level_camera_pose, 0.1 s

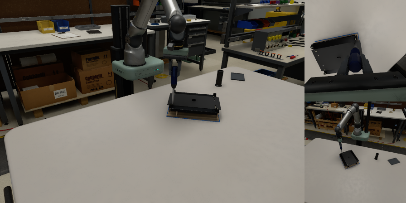R 111 353 992, 0 100 0, -96 0 29, 29. Base. Camera 576, 0 46 89, 100 -1 0
R528588498500600500404500529029 B500500500

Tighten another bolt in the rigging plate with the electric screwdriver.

R528589498500600500404500529000
